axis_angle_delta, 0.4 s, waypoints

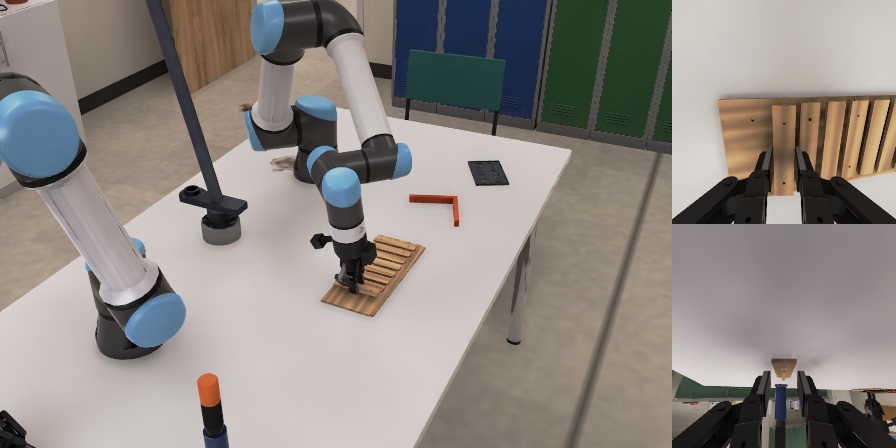R 140 -783 28, 67 35 -65, -47 88 -1, 30. L 427 -84 42, 2 20 -98, 1 98 20, 22. Camera 1014 -1300 1013, -40 76 -52, 89 45 -2

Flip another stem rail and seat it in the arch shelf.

right position: 0.0 0.0 -0.3; rotation: -0.65 0.69 -0.32 0.2
left position: 0.0 -0.1 -0.6; gripper: 1.7
